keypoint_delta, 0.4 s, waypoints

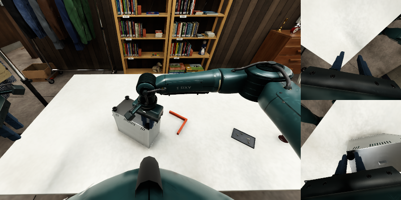R -10 425 298, 0 100 0, -87 0 48, 23. L -454 346 214, 0 100 0, 52 0 -86, 40. Base. Camera 632, 0 68 73, 100 0 0

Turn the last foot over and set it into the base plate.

R500502500480500512520500490 L500500500 B500500500
